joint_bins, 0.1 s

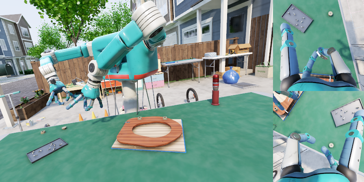R joints 71 54 -81 106 -84 48 -48, 432 -107 165, 1 51 -86, 31 -82 -48, 25, tips 0 -19 111, 96 0 109, 0 19 111, -95 0 110. L joints 88 48 -103 115 -113 33 -7, 419 64 153, 19 -47 -86, -27 -87 41, 1, tips 0 6 122, 87 0 116, 0 -8 123, -85 0 117. Torso joints 487. Base. Camera 791 682 382, -76 -60 -25, -59 80 -12

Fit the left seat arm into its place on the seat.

130 122 122 122 123 135 139 60 128 127 128 128 128 128 128 129 128 128 128 128 133 128 118 127 140 134 98 0 128 128 128 128 128 128 128 128 128 128 128 128 128 128 128 128
